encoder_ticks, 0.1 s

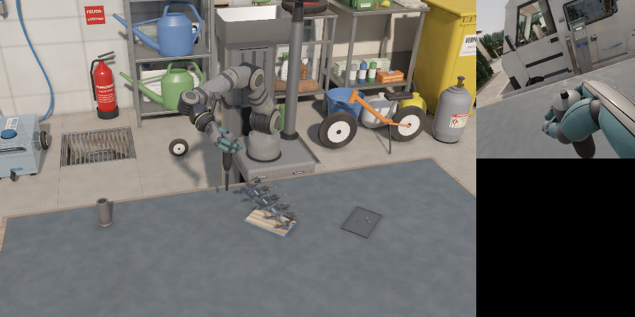R joints 46 23 -10 72 69 82 -15, 490 -235 1097, 31 83 -46, 91 -39 -10, 0, tips 13 29 103, 17 43 104, 3 40 103. Torso joints 429. Base. Camera 1742 -602 1843, -82 24 -52, 27 96 1
2566,2314,1937,2867,2836,2976,1882,0,13,29,103,17,43,104,3,40,103,429,0,0,2048

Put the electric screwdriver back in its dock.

2578,2326,1925,2850,2842,2953,1899,0,14,32,103,17,40,103,3,41,103,429,0,0,2048
